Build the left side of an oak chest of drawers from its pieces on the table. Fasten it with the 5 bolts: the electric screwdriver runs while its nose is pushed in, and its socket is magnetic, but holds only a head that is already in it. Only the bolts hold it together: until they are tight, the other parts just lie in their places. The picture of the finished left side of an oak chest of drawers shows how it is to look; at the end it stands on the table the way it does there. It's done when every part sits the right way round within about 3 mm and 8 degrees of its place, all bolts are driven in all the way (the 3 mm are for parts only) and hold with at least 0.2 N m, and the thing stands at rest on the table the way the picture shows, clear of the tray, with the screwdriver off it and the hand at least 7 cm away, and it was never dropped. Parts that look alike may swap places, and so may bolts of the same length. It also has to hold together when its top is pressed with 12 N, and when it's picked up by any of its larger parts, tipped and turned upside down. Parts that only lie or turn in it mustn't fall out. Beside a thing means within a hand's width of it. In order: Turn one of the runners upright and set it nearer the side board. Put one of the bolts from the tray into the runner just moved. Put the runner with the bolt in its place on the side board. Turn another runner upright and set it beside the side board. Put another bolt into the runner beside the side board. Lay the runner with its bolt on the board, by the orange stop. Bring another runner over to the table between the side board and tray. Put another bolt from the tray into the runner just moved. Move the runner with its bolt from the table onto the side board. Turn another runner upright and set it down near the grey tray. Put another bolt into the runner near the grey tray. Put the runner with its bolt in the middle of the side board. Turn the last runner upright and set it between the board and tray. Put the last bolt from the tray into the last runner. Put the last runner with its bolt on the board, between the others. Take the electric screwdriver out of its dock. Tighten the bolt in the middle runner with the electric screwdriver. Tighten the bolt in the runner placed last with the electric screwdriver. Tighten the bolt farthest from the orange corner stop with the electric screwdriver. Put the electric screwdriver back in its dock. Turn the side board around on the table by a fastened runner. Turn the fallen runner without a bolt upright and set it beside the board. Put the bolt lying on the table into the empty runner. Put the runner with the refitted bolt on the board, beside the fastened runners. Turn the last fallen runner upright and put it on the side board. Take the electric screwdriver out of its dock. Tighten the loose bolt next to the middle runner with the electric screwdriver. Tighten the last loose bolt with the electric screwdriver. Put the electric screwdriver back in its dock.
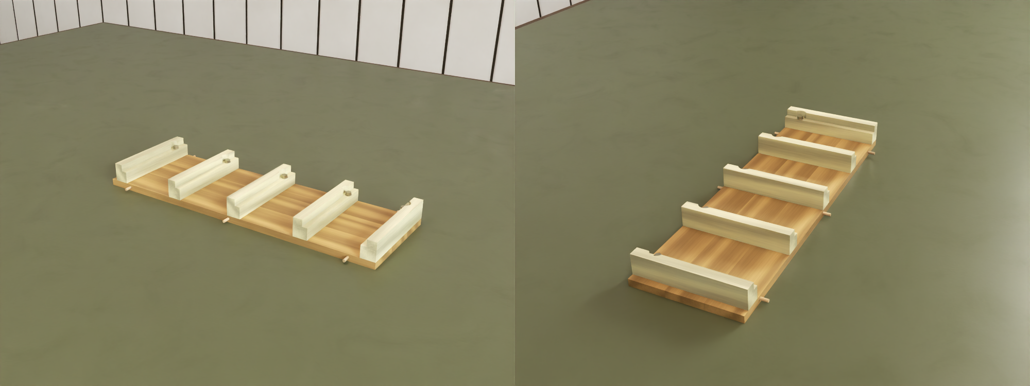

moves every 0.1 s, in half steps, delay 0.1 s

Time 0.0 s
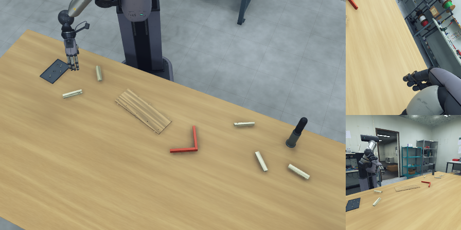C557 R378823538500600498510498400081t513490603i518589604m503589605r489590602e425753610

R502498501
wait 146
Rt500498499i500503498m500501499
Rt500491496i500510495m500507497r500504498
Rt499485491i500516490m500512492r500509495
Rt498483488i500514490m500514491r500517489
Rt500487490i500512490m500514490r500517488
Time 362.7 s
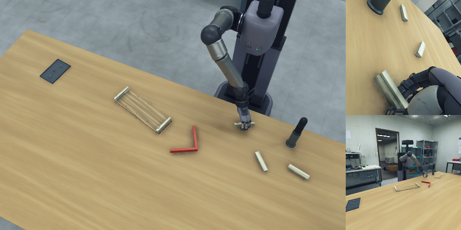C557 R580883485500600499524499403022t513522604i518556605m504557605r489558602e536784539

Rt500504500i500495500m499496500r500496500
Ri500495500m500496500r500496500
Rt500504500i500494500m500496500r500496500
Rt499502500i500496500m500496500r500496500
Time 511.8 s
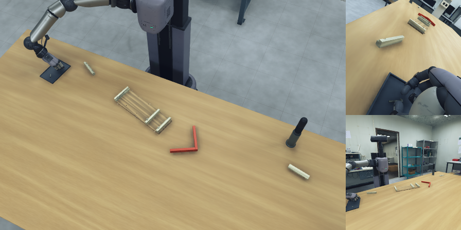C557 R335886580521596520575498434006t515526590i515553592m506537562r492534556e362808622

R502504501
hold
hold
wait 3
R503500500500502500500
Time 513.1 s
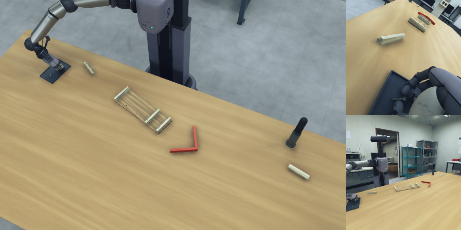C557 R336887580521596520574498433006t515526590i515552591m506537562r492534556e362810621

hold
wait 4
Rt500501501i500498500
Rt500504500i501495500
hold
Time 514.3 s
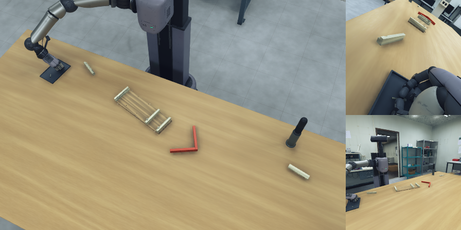C557 R335887580521596520574498433000t515531590i516545592m506537562r492534556e362809622

Rt499504500
Rt500499500i500499500
Rt500500499i501498498m500500499r500500499
Rm500500498r500500498
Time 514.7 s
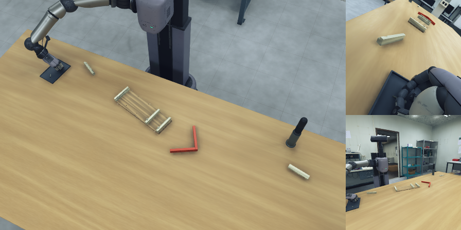C557 R335887580521596520574498433000t515532590i516544592m506537562r492534556e362809622

Rt500502500i500498499
Rt500502500m500500498r500500498
hold
hold
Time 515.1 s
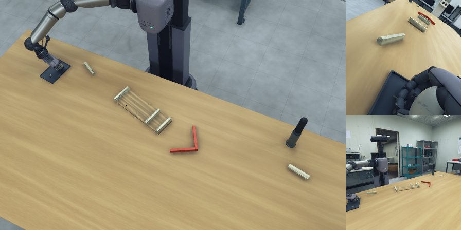C557 R335887580521596520574498433000t515532590i516543591m506537560r492534553e362809622

hold
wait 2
R503490500m500500499
R503480500499500502500
R505462494495500506500
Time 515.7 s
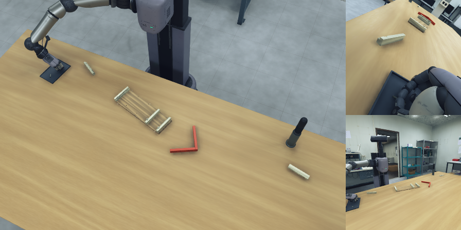C557 R335886580521596520574498433000t515532591i516543592m506537559r492534553e362808622

R510450487488500513500
R516444472480500523500t500501499
R525444454472500534500
R532450434466500542500
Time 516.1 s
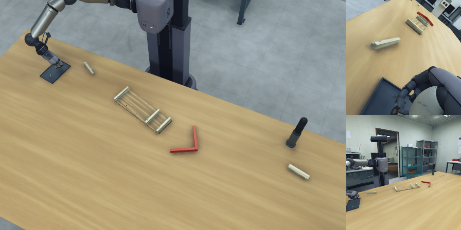C557 R337878576510599511574500433000t515532590i516543592m506537559r492534553e362799630

R538456419461498548500
R541462411459498552500
R541468408458500553500
R541472408458500553500
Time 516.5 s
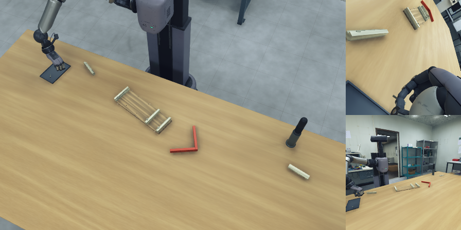C557 R342871561482598490574507433000t515532590i516543592m506537559r492534553e364791637

R540476410458500553500
R540480413459498552500
R539484414460498550500
R536490422462500547500
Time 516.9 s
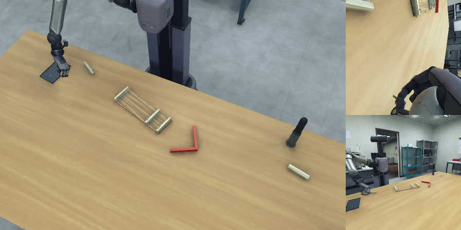C557 R347867546455584469571513431000t515532590i516543592m506537559r492534553e366785634

R532496431466500542500
R526500445471500536500
R521504456474498531500
R516506469479498524500
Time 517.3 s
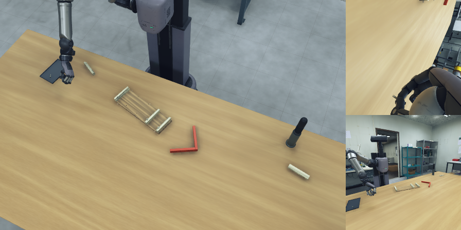C557 R351866535437564455568516428000t515532590i516543592m506537559r492534553e370780623

R510506480483500520500
R507504490
R505502496494500508500
hold
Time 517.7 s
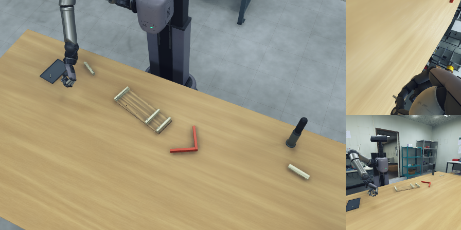C557 R352866533433557452567516427000t515532590i516543592m506537559r492534553e371780619

hold
hold
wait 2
B496500500
B486500500
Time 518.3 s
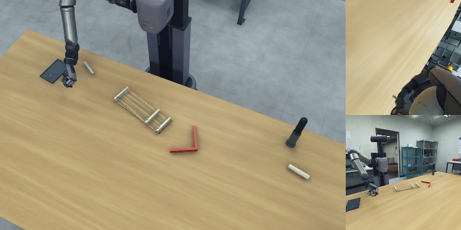C557 R352867533433556451567516427000t515532590i516543592m506537559r492534553e371780619

Rt501502499 B471499500
B458499500
B448499500
B442499499
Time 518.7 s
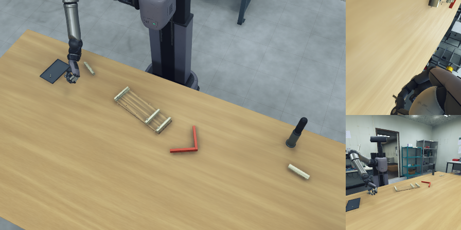C557 R359866549433556451566516427000t515532590i516543592m506537559r492534553e378780635

B439498499
B440498500
B445499500
B454499500
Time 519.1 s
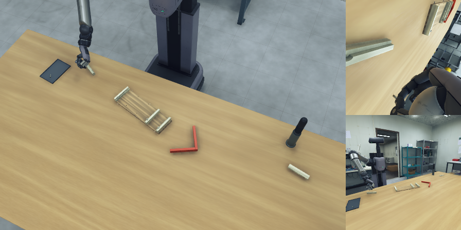C557 R368866570433556451566516427000t515532590i516543592m506537559r492534553e388780658

B465499500
B478499500
B491500499
hold
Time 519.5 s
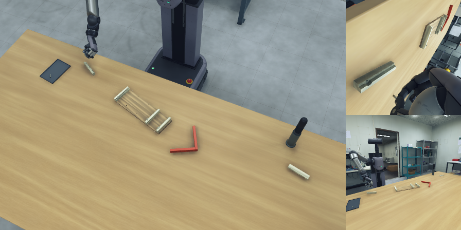C557 R374866583433556451566516427000t515532590i516543592m506537559r492534553e393781668

hold
hold
hold
hold
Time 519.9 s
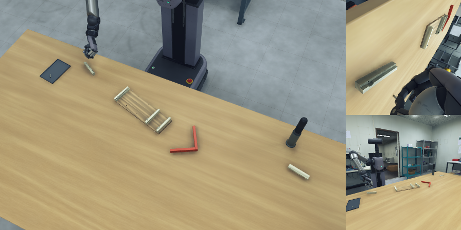C557 R373866582433556452566516427000t515532590i516543592m506537559r492534553e392780667

hold
hold
hold
hold
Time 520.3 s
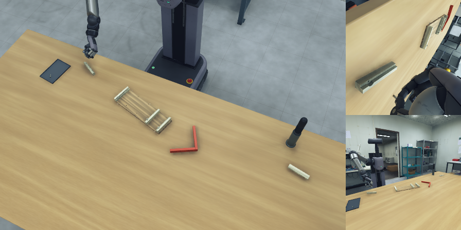C557 R373866582433556452566516427000t515532590i516543592m506537559r492534553e393780668

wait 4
R503502500
R501512498
R500522497
R498532496
R500534497
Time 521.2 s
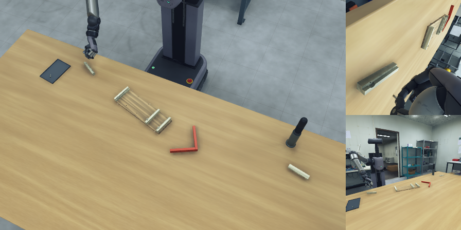C557 R373869582433556452566516427000t515532590i516543592m506537559r492534553e392783666

R501530498
R501522498
hold
hold
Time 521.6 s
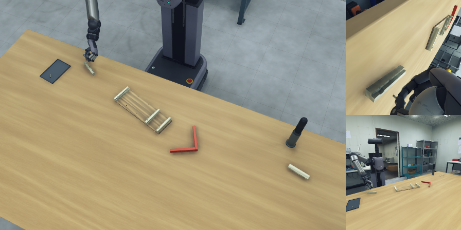C557 R373874581433556452566516427000t515532590i516543592m506537559r492534553e391786664

hold
R502500501
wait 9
Rt500501499
hold
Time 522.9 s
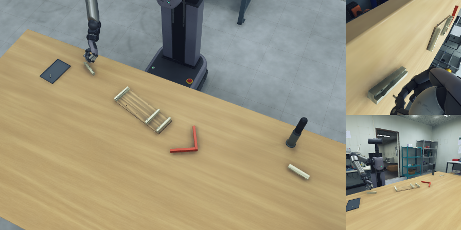C557 R373874581433556452566516427000t515532590i516543592m506537559r492534553e391786664

hold
R505504504493500502500
R510514507483500502500
R508522509475498504500
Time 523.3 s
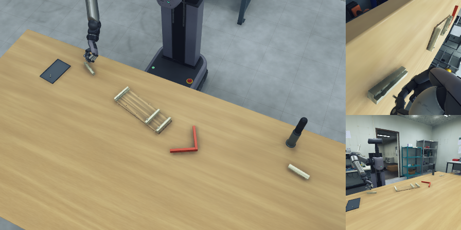C557 R373875582432555451566516427000t515532590i516542591m506537559r492534553e390788665

R505526506471498506500
R501522506472498507500
R499518502475500506500
R499512502482500504500
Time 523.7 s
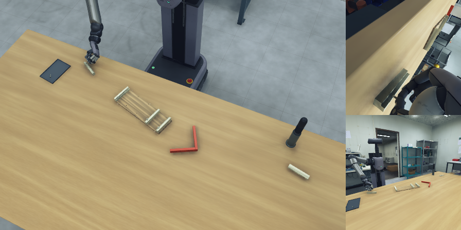C557 R373878583431544442566505425000t515532590i516542591m506537559r492534553e386796667

R500506500488500503500
R498502499e494518508
R498502499
R498502499498500499500
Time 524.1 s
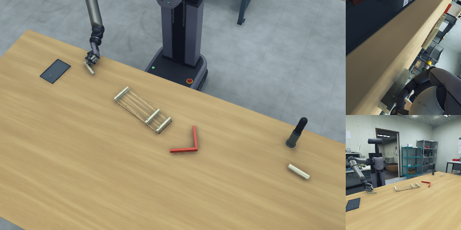C557 R373879582431540440566502425000t515532590i516542591m506537559r492534553e385800668

R500500497
hold
hold
hold
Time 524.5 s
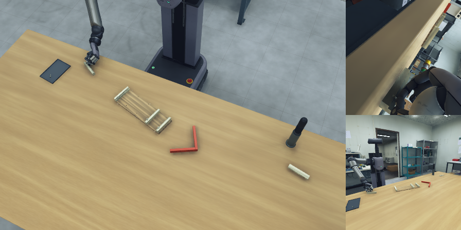C557 R373880582431540440566501425000t515532590i516542591m506537559r492534553e385800668

hold
hold
hold
hold
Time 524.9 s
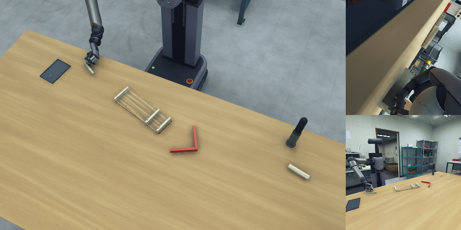C557 R373880582431540440566501425000t515532590i516542591m506537559r492534553e385800668

hold
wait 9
R502498501499500502500
R503496502496500502500
R503492502493500502500
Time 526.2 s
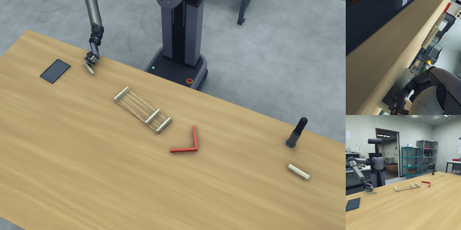C557 R373880582431539439566501425000t515532590i516542591m506537559r492534553e385800668

R502490501493500502500
R500490500490500503500
R498494499490500503500
R497496498490500503500
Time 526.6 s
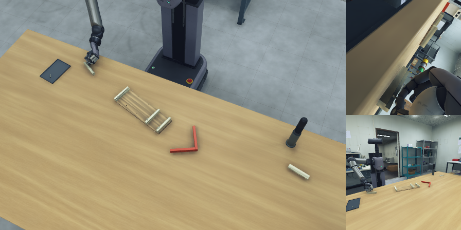C557 R372878582430536438566499425000t515532590i516542591m506537559r492534553e385801669

hold
R498498499
hold
R501500498
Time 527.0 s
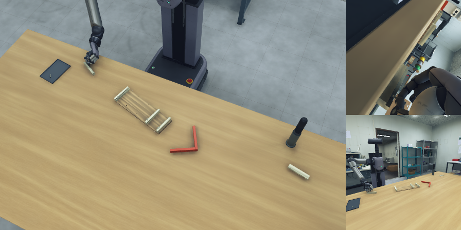C557 R372878582430533437566497425000t515532590i516542591m506537559r492534553e385802669

hold
hold
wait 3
Rt500501500
hold
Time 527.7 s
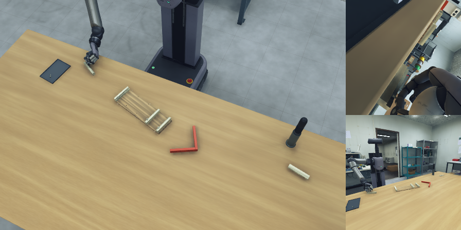C557 R372878582430533437566497425000t515532590i516542591m506537559r492534553e385802669

hold
hold
hold
hold
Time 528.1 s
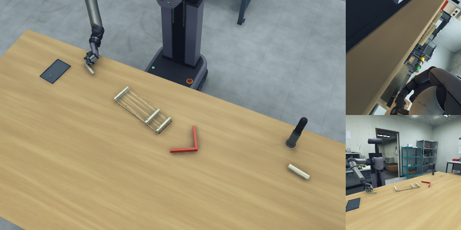C557 R372878582430533437566497425000t515532590i516542591m506537559r492534553e385802669

hold
hold
hold
R503504500
R504508498
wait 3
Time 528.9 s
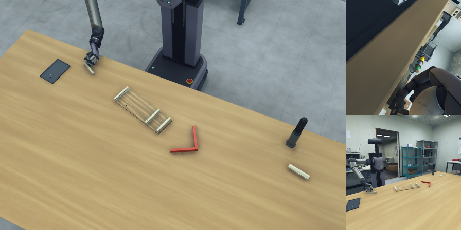C557 R372879582430533437566497425000t515532590i516542591m506537559r492534553e385803668

hold
hold
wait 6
Rt500502499
R500500500
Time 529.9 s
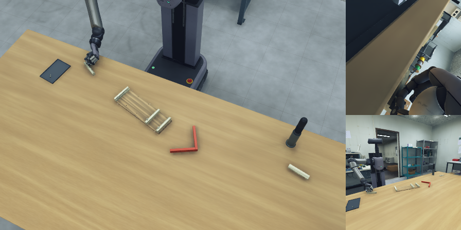C557 R372879582430533437566497425000t515532590i516542591m506537559r492534553e385803668

Rt500501500
Rt500501500i500499500
R502500501t500499500i500501500
Rt500497500i500503500
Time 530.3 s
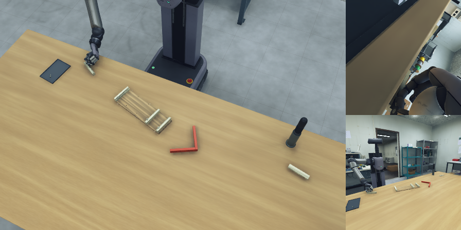C557 R372880582430533437566497425000t515532590i516542592m506537559r492534553e385803668

Rt500495500i499504500
Rt500496500i499507500m500500501r500500501
Rt500499500m500500502r500500502
hold
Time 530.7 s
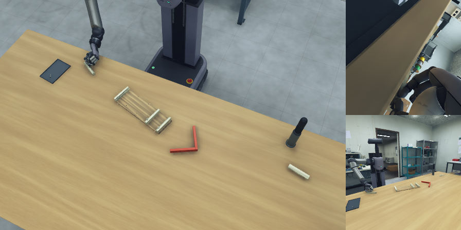C557 R372880582430533437566497425003t515528590i515550591m506537560r492534554e385803668

R503496500m500500502
R503488500r500500501
R503480500506500499500m500500502
R503476500520500497500t499500500
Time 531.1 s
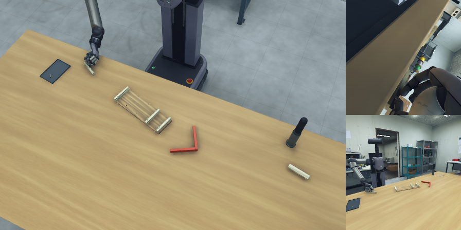C557 R372879582430533437566497425002t515528590i515550592m506536562r492534555e385802668

R504476498532500494500
R504476498539500492500
R506476499539502492500
R504480501536502492500
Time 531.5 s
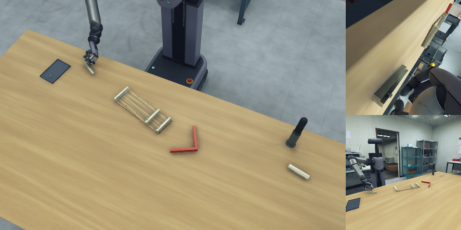C557 R372876581432547444567509426002t514529590i515550592m506536563r492534555e387793667

R504484501529502494500
hold
hold
hold
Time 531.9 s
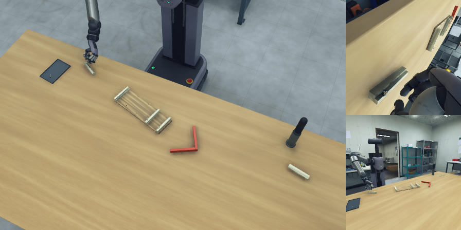C557 R373874581433556451566516427002t514529590i515550592m506536563r492534555e390787665

hold
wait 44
Rt500499501i500502501
Rt500490509i499513506m499501506r500500504
Rt500468513i497534507m497520528r499506522
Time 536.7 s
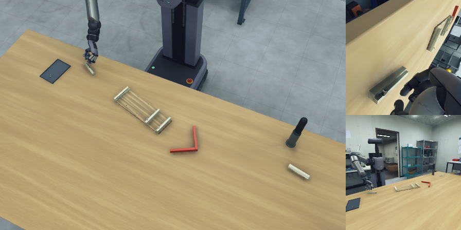C557 R373874581433556451566516427006t514526593i515554594m505537564r492534556e391786664

Rt499451504i501548501m498552534r497536541
Rt498454492i504542494m499565521r494566532
Rt497469486i505528490m500557501r496568510
Rt499485489r502540495
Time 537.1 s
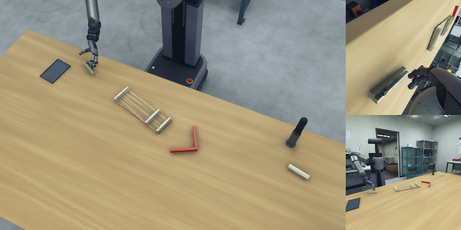C557 R373874581433556451566516427081t513476595i517605593m503599596r486591597e391786664

Rm500512495r503519491
Rr503509495
Rm500501499
hold
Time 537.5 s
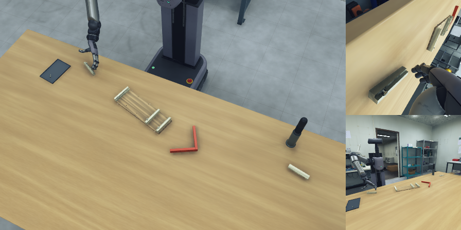C557 R373874581433556451566516427081t512469589i518610590m503611591r490611588e391786664

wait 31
R503494500501502498500t500505505i500493506m500493506r500493506
R502486501504508495500t500511509i500487509m500488509r500487509
R502478504506516492500t500511508i500487509m500487509r500487509
R506472509508526486500t500508505i500487508m500487508r500487508
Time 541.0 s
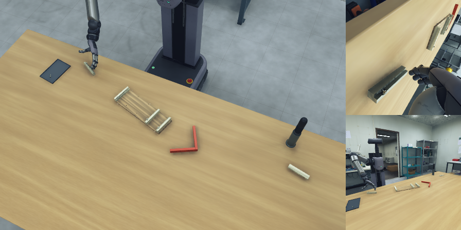C557 R373873582432558455564516425081t512477596i518599598m503601599r490600596e392784664

R506470515509534482500t500505503i500489506m500488506r500488506
R506468522511544476500i500489505m500488504r500489504
R507470528512552471500t500504502i500490503m500488502r500489502
R508472533510556467500t500506503i500492502m500489501r500488501
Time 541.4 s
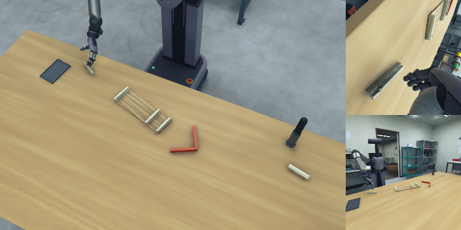C557 R373869586432569473548513413081t512483600i518586604m503586605r490586602e400774659

R508478536508558466500t500508504i500489501m500487500r500487500
R507482538506558465500t500508504i500487500m500488500r500488500
R507486540503560462500t500510503i500488500m500488500r500488500
R507490540500560463500t500510501i500489500m500488500r500488500
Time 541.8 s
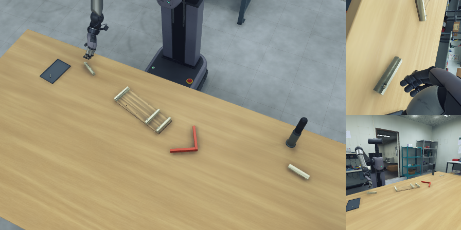C557 R374867593443582497520510403066t512492604i518572605m503571605r490571602e408767656

R507492538495560464500t500509500i500490500m500495500r500495500
R506494539494558465500t500511500i500495500m500495500r500495500
R504496541491558466500t500512500i500496500m500497500e506486515
R503500542488558466500t500512500
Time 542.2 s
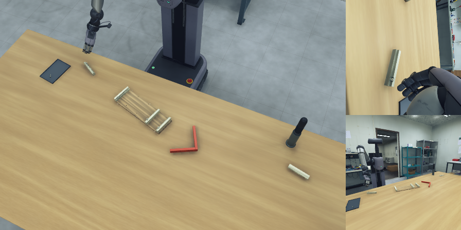C557 R375867600462592510488506401045t512506605i518563605m503563605r490563602e412763656

R505502544485558466500t500511500i500498500m500498500
R506506542484556468500t500504500i500496500m500498500
R507508538482554471500t501512498i500491498m500495499
R506510535481550476500t502522495i500487497m500493498
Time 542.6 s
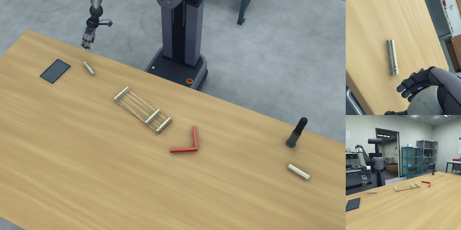C557 R377868608484598510458502409030t513516604i518558605m503560605r490562602e410762662

R504514531483544480500t500502500i500503500m500501500
R502514524485538484500m500504501
R503516520485532486500
R503516512487526490500
